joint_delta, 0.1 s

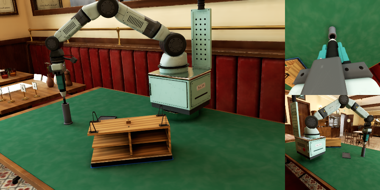R joints 37 50 -13 76 11 56 -7, 417 -444 211, -1 0 -100, -70 -71 0, 33. Camera 1178 846 573, -69 -66 -30, -67 74 -8

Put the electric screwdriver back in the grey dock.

R501525504507504467498467
